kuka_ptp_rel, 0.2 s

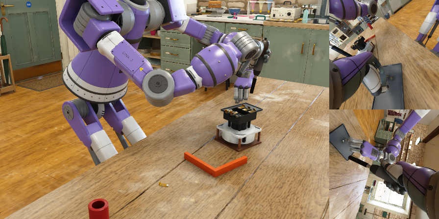R joints 81 3 -46 85 83 -54 -110, 538 220 994, 59 70 -39, -74 67 8, 0, tips 64 97 79, 21 34 79, 6 30 68, -11 29 66. L joints 46 68 -29 105 102 -67 -69, 405 277 795, 1 -2 -100, -11 99 -2, 6, tips 18 -32 107, 18 -62 108, 6 -44 74, -10 -40 66. Torso joints 380. Base. Camera 883 -948 1254, -53 77 -36, 82 57 0

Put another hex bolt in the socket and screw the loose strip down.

L: PTP_REL {A1 -0.13, A2 0.07, A3 0.01, A4 0.10, A5 0.10, A6 -0.10, A7 -0.40}
L: GRIP(5.3)
